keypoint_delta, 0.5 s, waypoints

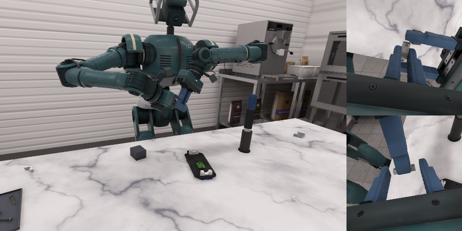R 25 197 720, 62 50 60, 69 0 -72, 48. L 34 190 728, -37 86 -34, -62 -50 -60, 11. Base. Camera 373, 1 31 95, 100 -4 0

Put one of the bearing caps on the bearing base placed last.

R477485479489502509508502489 L500499501508505506495495494 B501499500
